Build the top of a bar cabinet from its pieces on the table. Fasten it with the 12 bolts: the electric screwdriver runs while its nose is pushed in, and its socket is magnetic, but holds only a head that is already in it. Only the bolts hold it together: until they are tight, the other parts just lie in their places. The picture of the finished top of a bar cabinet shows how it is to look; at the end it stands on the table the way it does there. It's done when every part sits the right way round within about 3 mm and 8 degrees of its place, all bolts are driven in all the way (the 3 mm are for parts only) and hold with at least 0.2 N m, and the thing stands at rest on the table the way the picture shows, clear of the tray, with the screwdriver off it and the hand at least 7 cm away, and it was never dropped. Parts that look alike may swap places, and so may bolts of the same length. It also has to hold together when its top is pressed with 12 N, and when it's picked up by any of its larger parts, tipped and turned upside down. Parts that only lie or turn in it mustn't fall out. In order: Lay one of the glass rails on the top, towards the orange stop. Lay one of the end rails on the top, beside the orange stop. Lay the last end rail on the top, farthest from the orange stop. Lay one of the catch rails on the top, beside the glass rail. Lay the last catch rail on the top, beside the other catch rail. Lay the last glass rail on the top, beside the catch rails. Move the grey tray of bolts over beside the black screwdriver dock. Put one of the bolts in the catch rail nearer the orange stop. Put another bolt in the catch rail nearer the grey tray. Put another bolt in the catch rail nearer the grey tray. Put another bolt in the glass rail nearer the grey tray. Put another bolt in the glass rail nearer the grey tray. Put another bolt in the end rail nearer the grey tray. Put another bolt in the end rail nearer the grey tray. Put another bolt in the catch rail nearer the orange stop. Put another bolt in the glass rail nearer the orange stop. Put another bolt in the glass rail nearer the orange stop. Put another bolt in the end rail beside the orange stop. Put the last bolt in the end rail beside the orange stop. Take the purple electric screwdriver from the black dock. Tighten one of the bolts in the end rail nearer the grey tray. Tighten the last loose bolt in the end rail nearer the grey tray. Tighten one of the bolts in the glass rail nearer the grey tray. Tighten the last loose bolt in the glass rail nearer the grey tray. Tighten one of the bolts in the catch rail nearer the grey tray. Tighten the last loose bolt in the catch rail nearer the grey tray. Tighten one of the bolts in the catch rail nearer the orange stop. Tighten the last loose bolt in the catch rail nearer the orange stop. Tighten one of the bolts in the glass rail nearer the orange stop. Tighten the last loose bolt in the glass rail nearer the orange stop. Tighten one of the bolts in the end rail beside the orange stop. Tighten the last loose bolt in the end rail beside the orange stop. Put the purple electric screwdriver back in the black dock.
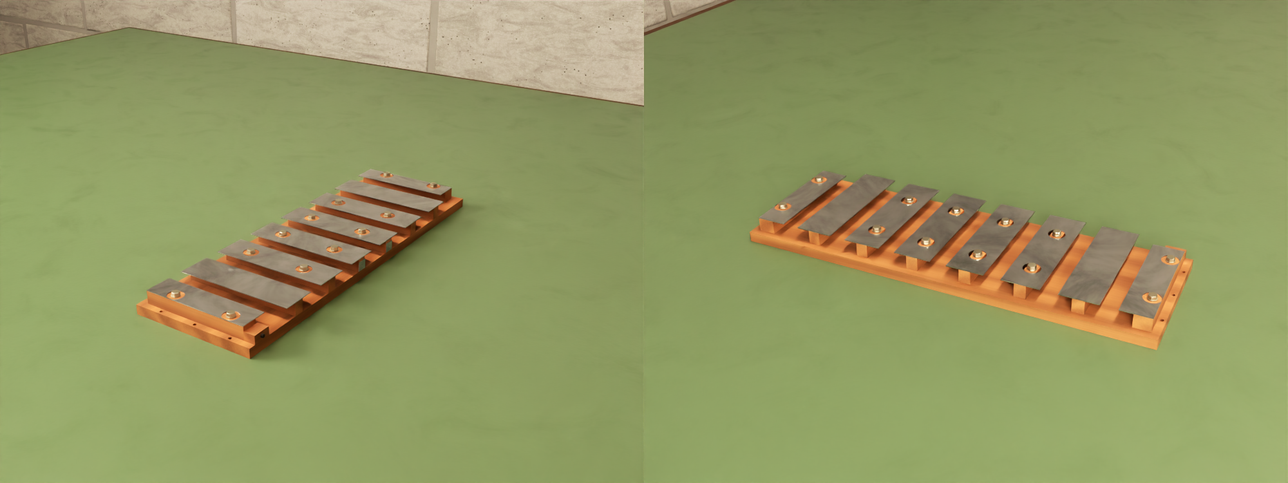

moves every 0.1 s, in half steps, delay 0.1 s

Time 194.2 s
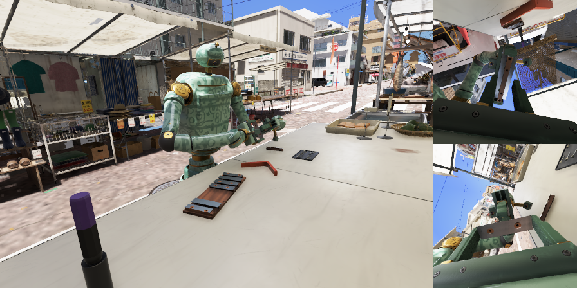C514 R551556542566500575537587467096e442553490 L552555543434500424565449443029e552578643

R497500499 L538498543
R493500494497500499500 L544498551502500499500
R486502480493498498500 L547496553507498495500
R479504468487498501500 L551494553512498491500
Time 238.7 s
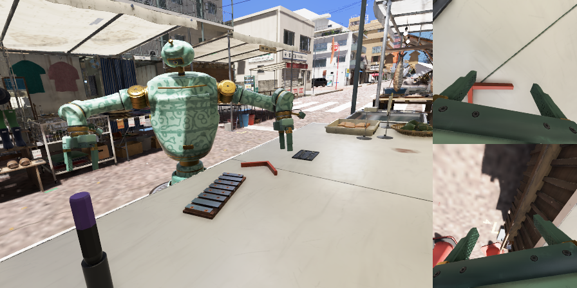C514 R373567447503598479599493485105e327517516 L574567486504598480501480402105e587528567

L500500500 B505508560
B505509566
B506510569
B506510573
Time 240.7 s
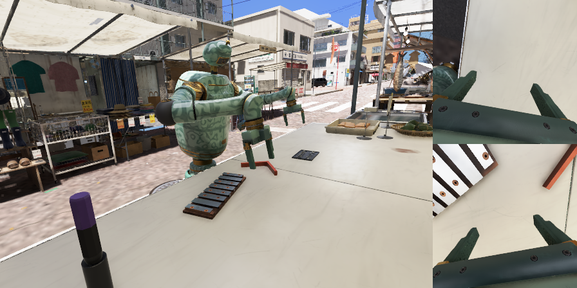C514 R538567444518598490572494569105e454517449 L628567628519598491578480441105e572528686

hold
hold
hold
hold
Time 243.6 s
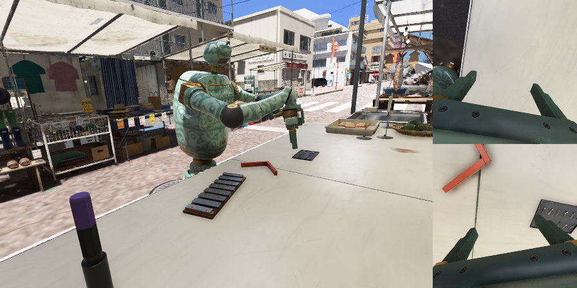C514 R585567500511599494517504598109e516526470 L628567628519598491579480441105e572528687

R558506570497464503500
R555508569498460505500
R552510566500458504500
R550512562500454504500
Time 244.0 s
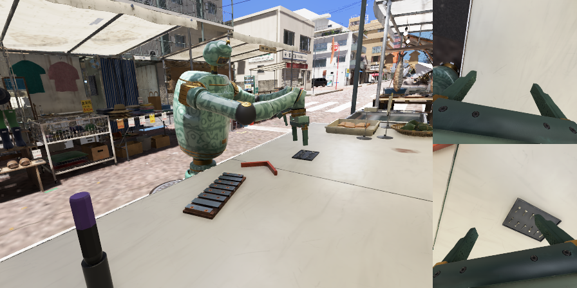C514 R596569513508600495491506599109e526526481 L628567628519598491579480441105e572528687

R545518553500450504500
R537522546500450504500
R529528536500448504500
R523532525501448504500
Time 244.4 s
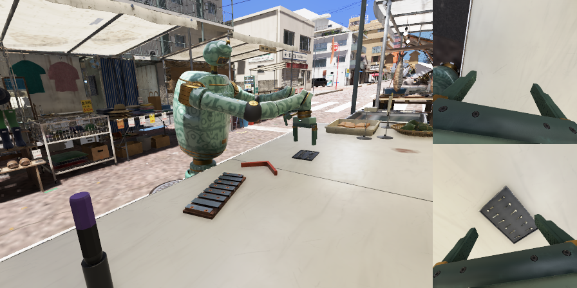C514 R606574525504600497450504586109e537526501 L628567628519598491579480441105e572528687

R517534515501452504500
R510530509501456504500
R506524504501466502500
R503518501501478502500
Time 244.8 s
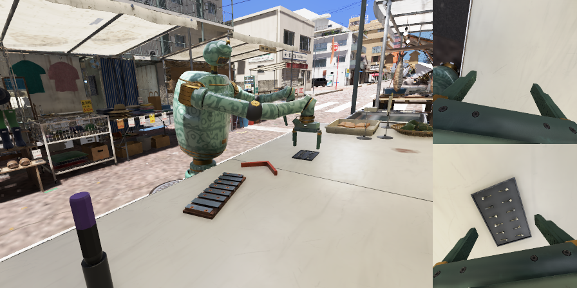C514 R609580528501600499426501567109e539527508 L628567628519598491579480441105e572528687

R501512502501486502500
hold
hold
R499498498
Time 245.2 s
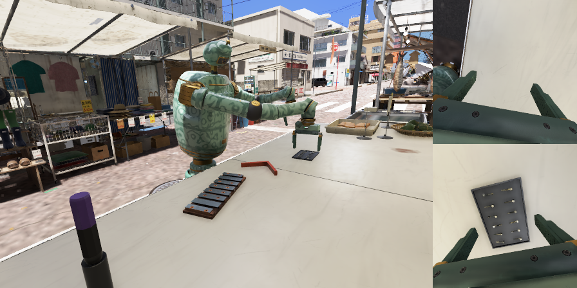C514 R609582528500600500420500561109e539527511 L628567628519598491579480441105e572528687

hold
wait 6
R498502501
R497506499
R497512499
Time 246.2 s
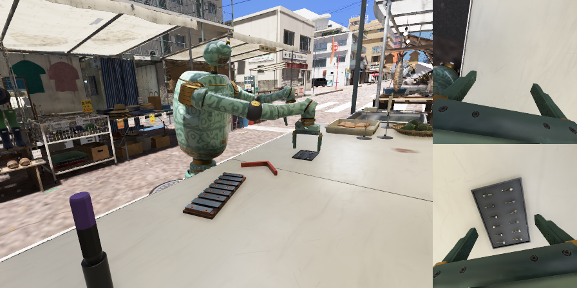C514 R609583528500600500421500561109e539527511 L628567628519598491579480441105e572528687

R497520499501500497500
R497524499
R497522499500500500500
R500518500
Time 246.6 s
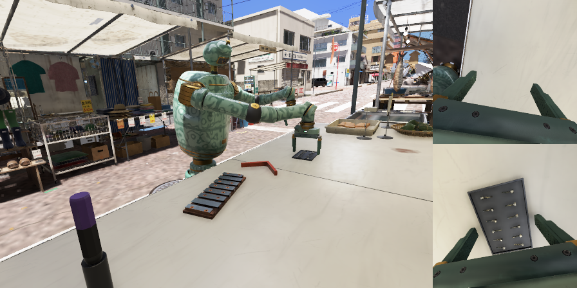C514 R609588528501600500421500561109e538530511 L628567628519598491579480441105e572528687

R500512500
R500506500
hold
hold
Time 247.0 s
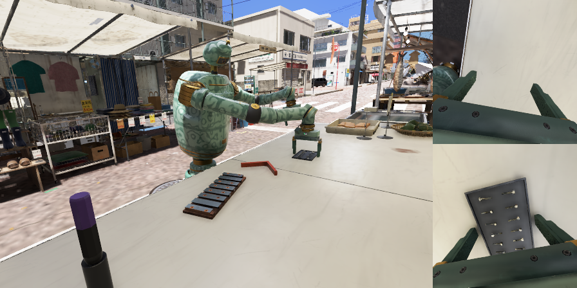C514 R609590528500600500420500561109e538530512 L628567628519598491578480441105e572528687

R500498500500500500460
R500498500500500500460
R498498501500500500460
R498498501500500500490
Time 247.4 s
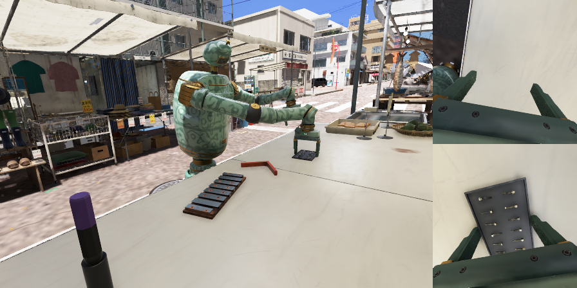C514 R609590528500600500420500561096e538530512 L628567628519598491579480441105e572528687

R500498500500500500490
R500498500500500500490
hold
hold
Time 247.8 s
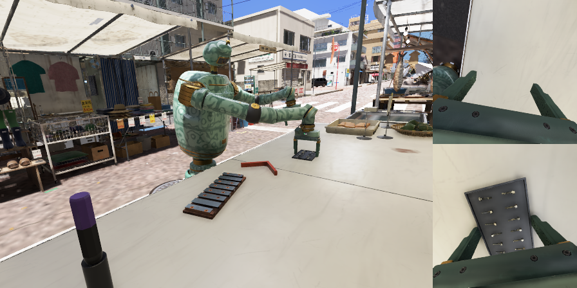C514 R609590528500600500420500561096e538530512 L628567628519598491578480441105e572528687

hold
hold
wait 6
R498494501
R500488500
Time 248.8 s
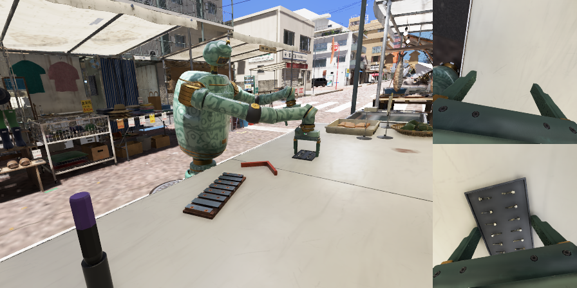C514 R609590528500600500421500561096e538530512 L628567628519598491579480441105e572528687

R500480500
R497470499
R497460499
R499460498
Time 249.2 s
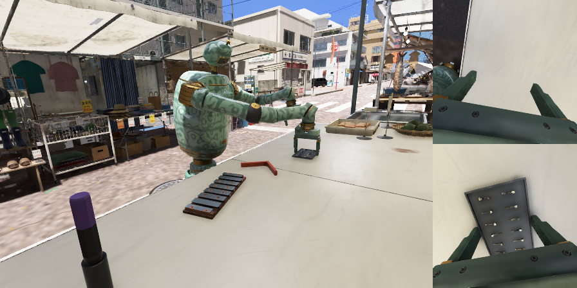C514 R609586527500600500420500561096e538529510 L628567628519598491579480441105e572528687

R500468500
R498476501
R496482501
R498486501
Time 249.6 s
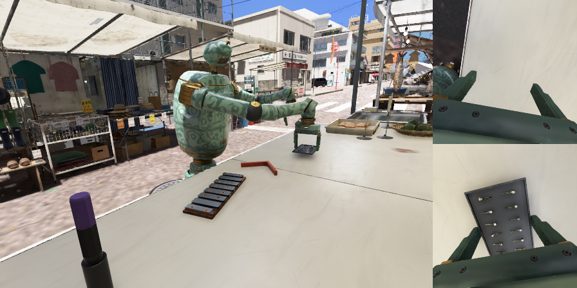C514 R609581527500600500420500561096e539527509 L628567628518598491579480441105e572528687

hold
hold
hold
hold
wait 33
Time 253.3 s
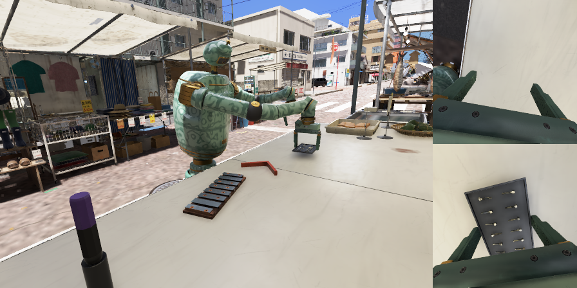C514 R609581527500600500420500561096e539527509 L628567628518598491579480441105e572528687

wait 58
B500499499
B499491491
B496477477
B494463463
B492453454
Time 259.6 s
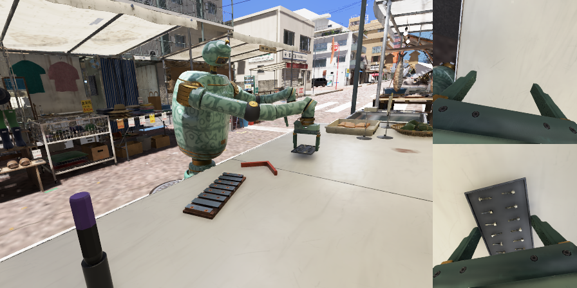C514 R602581516500600499423500564096e528527497 L626568615518598490576480438105e572528672

B491448449
B491449449
B492453453
B494463463
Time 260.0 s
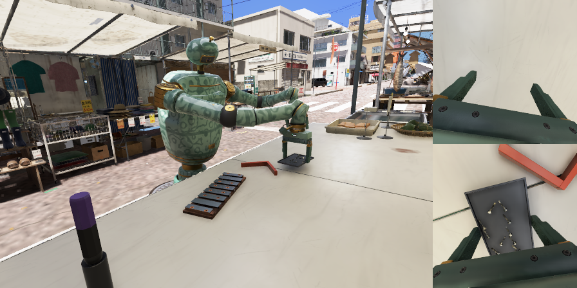C514 R574581477500600500434500575096e499527471 L613567572516598488565480427105e570528638

B496475476
B499488488
B501489489
B503476477
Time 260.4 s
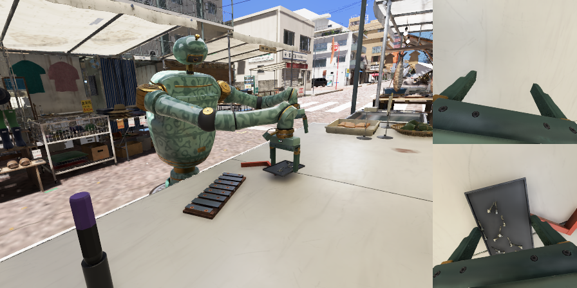C514 R561580463500600500439500580096e487527463 L607567555516598486560480423105e568528625

B504462463
B504453453
B504448449
B504448450
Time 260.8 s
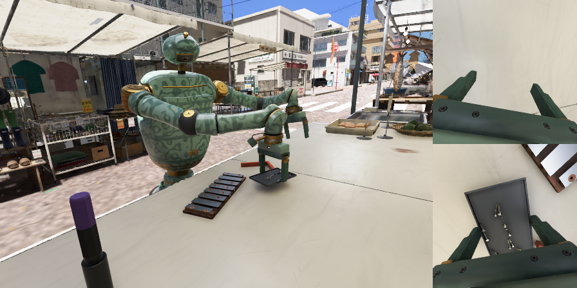C514 R541581439500600500448500585096e469527448 L596567526514598485552480417105e565528602

B504454455
B504464464
B503477478
hold
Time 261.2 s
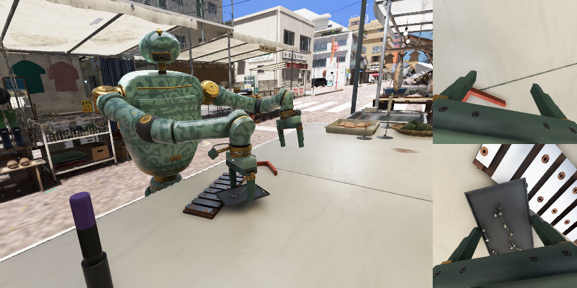C514 R509581409500600500461500592096e438527428 L576567488512598483539480410105e556528566

hold
hold
hold
hold
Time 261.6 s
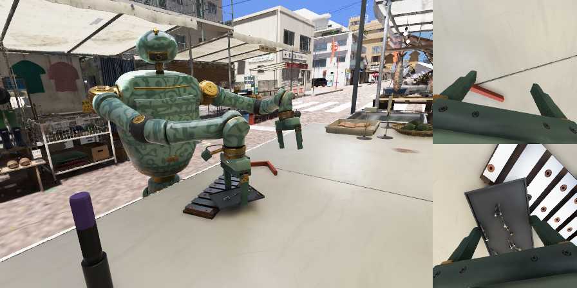C514 R508581409500600500461500592096e438527428 L575567487511598483539480410105e556528566

hold
hold
hold
hold
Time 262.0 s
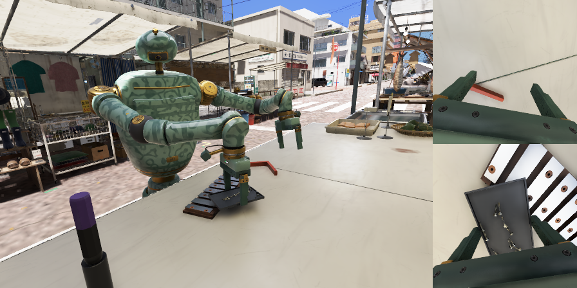C514 R508581409500600500461500592096e438527428 L575567487511598483539480410105e556528566

hold
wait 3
R496492500500502500500
R488492498500504500500
R481492495500510500500
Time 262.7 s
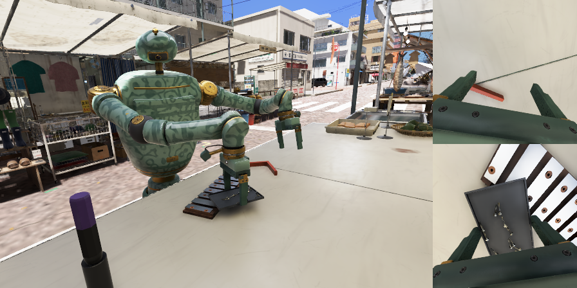C514 R507581409500600500462500593096e438527427 L575567487511598483539480410105e556528566

R473492491500514500500
R463494489500520500500
R454494486500524500500
R446494483500528500500
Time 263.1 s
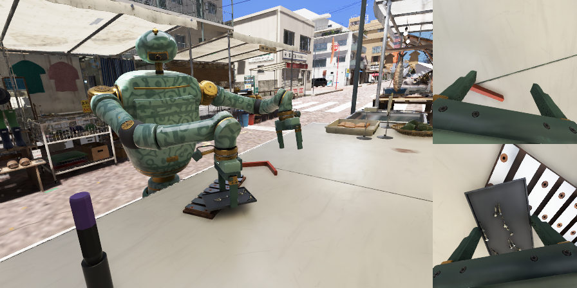C514 R501580406500600500475500597096e432530423 L575567487511598483539480410105e556528566

R440494478500532500500
R437494477500532500500
R438492479502532499500
R436492480500534500500
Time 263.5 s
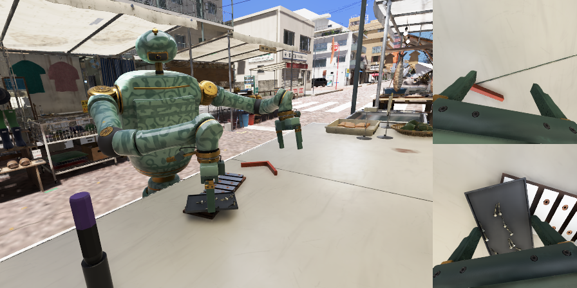C514 R486580401501600499502501600096e415534413 L575567487511598483539480410105e556528566

R435494478500534500500
R437494477500532500500
R439494477501532502500
R438494479501534502500
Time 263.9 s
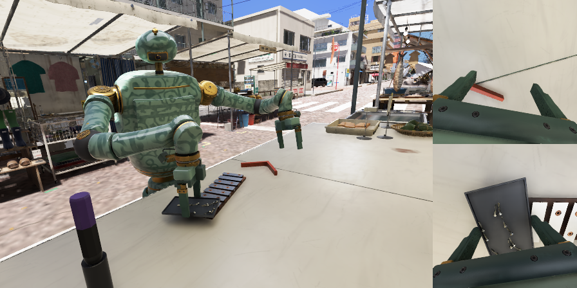C514 R474580397500600499524501597096e405534410 L575567487511598483539480410105e556528566

R437494477500534500500
R438494479502532499500
R436494480502532499500
R436492480500534500500
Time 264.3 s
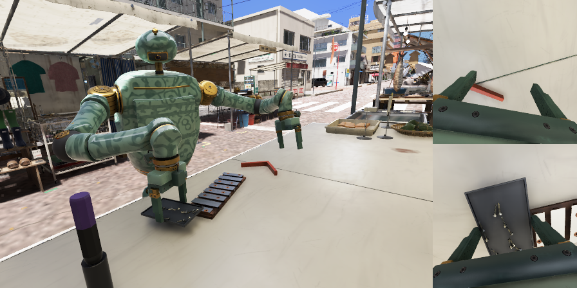C514 R459581391500600500551500586096e388533406 L575567487511598483539480410105e556528566

R435490478500534500500
R437490477500532500500
R440492478500532500500
R443496481500528500500e453500506
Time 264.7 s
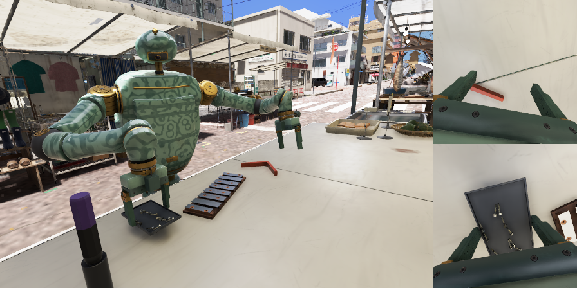C514 R447580387500600500569500573096e378531405 L575567487511598483539480410105e556528566

R453500484498524501500
R463506487498520501500
R470510490500516500500
R478512494500510500500
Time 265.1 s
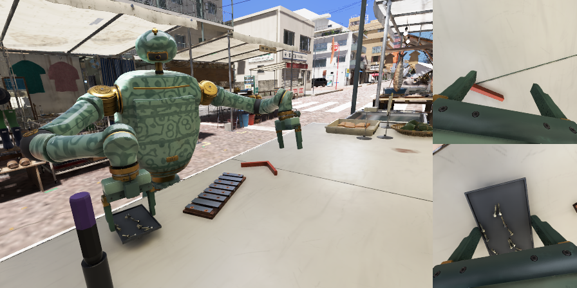C514 R436583383500600499582500558096e368531407 L575567487512598483539480410105e556528566

R486514497501504502500
R496514500500502500500
R499514503
R499510503
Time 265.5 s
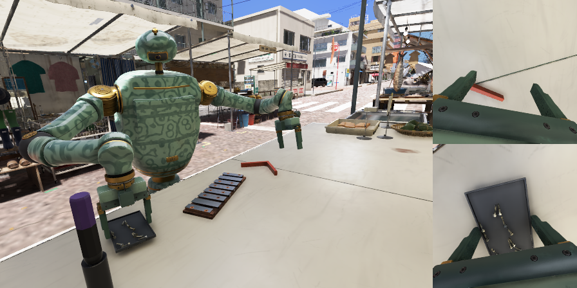C514 R435588382500600499583500556096e367533408 L575567487512598483539480410105e556528566

R499506503
R500504500
R500502500
hold
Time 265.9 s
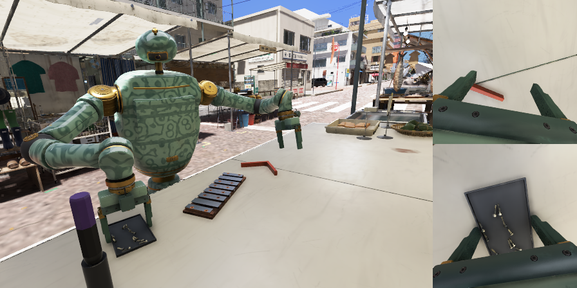C514 R435590382500600499583500556096e367534408 L575567487512598483539480410105e556528566

R500502500
hold
hold
hold
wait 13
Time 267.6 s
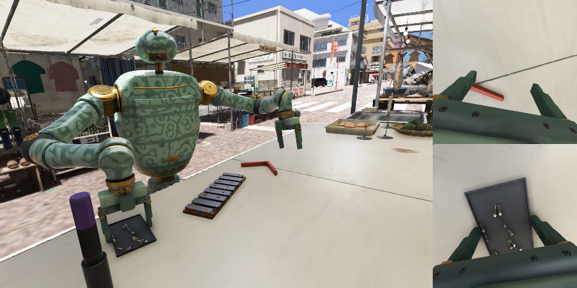C514 R435590382500600499583501556096e367534409 L575567487512598483539480410105e556528566

hold
hold
hold
hold
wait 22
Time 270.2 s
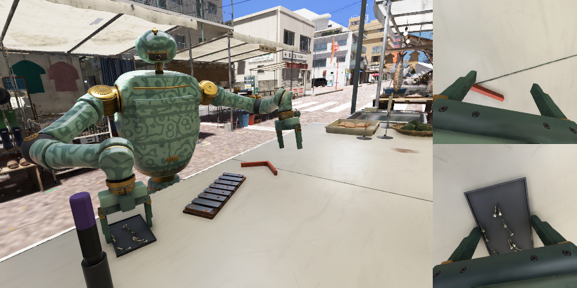C514 R435590382500600499583501556096e367535409 L575567487512598483539480410105e556528566

hold
hold
hold
hold
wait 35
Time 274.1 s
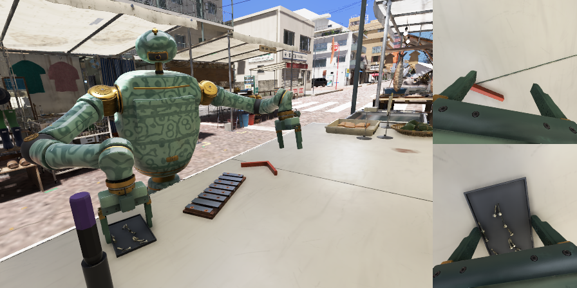C514 R435590382500600499583500556096e367535409 L575567487512598483539480410105e556528566

hold
hold
hold
hold
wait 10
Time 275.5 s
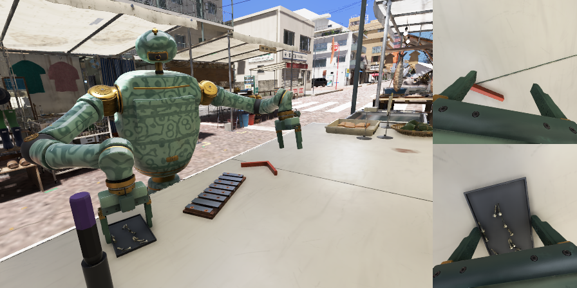C514 R435590382500600499583500556096e367535409 L575567487512598483539480410105e556528566

hold
hold
hold
hold
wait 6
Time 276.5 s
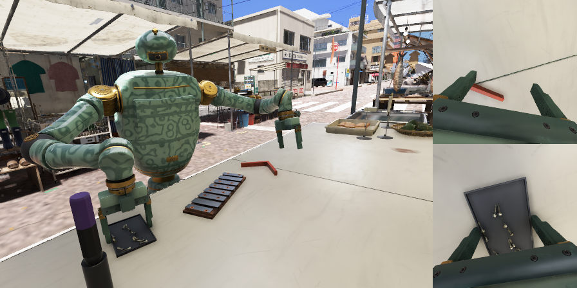C514 R435590382500600499583500556096e367535409 L575567487512598483539480410105e556528566

hold
hold
hold
hold
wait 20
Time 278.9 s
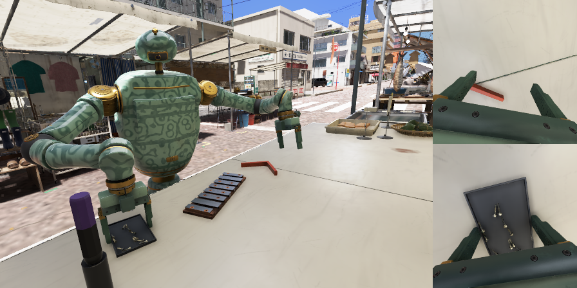C514 R435590382500600499583500556096e367535409 L575567487512598483539480410105e556528566

hold
hold
hold
hold
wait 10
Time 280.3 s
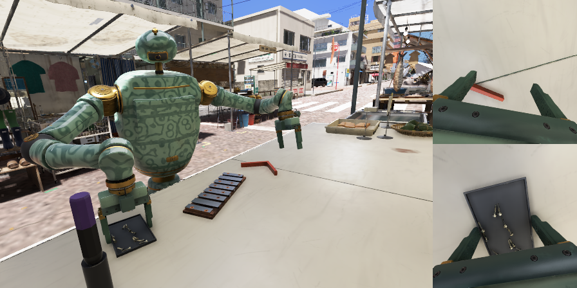C514 R435590382500600499583500556096e367535409 L575567487512598483539480410105e556528566

hold
hold
hold
hold
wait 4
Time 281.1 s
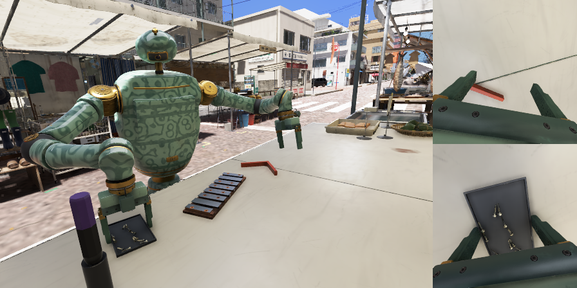C514 R435590382500600499583500556096e367535409 L575567487512598483539480410105e556528566

hold
hold
hold
hold
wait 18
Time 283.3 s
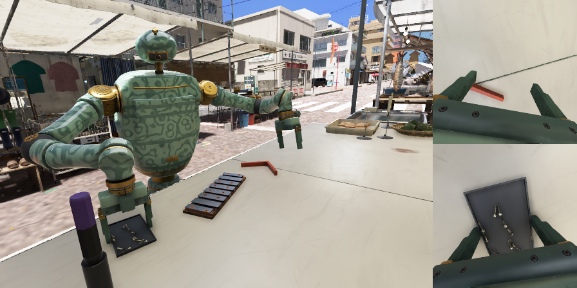C514 R435590382500600499583500556096e367535409 L575567487512598483539480410105e556528566

hold
hold
hold
hold
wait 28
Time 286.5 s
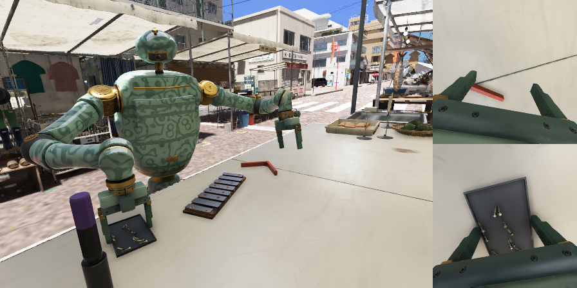C514 R435590382500600499583500556096e367535409 L575567487512598483539480410105e556528566

hold
hold
hold
hold
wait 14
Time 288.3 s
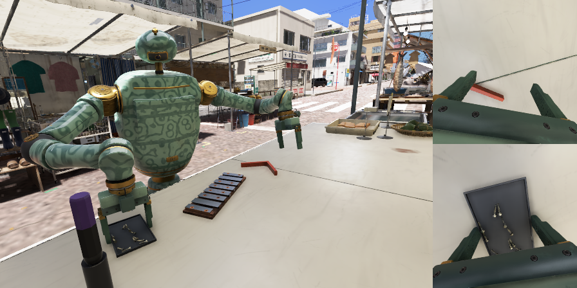C514 R435590382500600499583500556096e367535409 L575567487512598483539480410105e556528566

hold
hold
hold
hold
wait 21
